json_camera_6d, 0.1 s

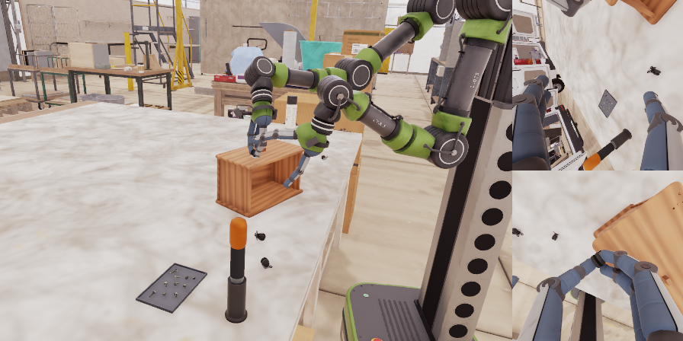R 1 -60 1121, -13 92 36, -30 -39 87, 4, tips 0 -11 144, 12 11 146, -12 10 147. L 46 -25 978, -82 49 29, 56 80 23, 126, tips 0 75 145, 12 -74 147, -12 -74 147. Base. Camera 565, 4 -93 -35
{"right": {"position": [0.001, -0.060, 1.121], "rotation": [-0.946, -0.008, -0.324, -0.296, -0.386, 0.874], "gripper": 0.004, "thumb": [0.000, -0.011, 0.144], "index": [0.012, 0.011, 0.146], "middle": [-0.012, 0.010, 0.147]}, "left": {"position": [0.046, -0.025, 0.978], "rotation": [0.116, -0.351, 0.929, 0.557, 0.798, 0.232], "gripper": 0.126, "thumb": [0.000, 0.075, 0.145], "index": [0.012, -0.074, 0.147], "middle": [-0.012, -0.074, 0.147]}, "base": [0.000, 0.000, 0.000]}

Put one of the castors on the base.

{"right": {"position": [-0.006, -0.045, 1.134], "rotation": [-0.950, -0.018, -0.312, -0.278, -0.404, 0.871], "gripper": 0.000, "thumb": [0.000, -0.007, 0.142], "index": [0.012, 0.005, 0.144], "middle": [-0.012, 0.009, 0.146]}, "left": {"position": [0.046, -0.025, 0.978], "rotation": [0.116, -0.350, 0.930, 0.557, 0.798, 0.231], "gripper": 0.126, "thumb": [0.000, 0.075, 0.145], "index": [0.012, -0.074, 0.147], "middle": [-0.012, -0.074, 0.147]}, "base": [0.000, 0.000, 0.000]}
